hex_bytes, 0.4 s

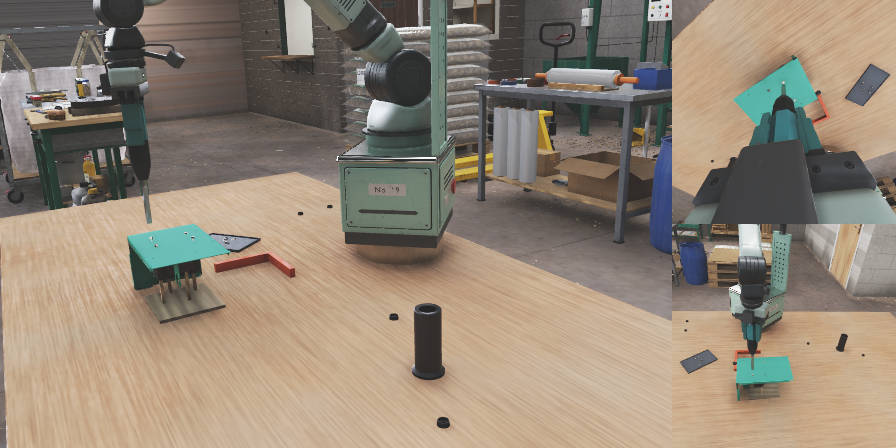R -367 161 1144, 0 100 0, -13 0 99, 34. Camera 479, -2 29 96, 100 5 0

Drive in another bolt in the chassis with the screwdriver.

80E7FA87F7EC7D3800FFC
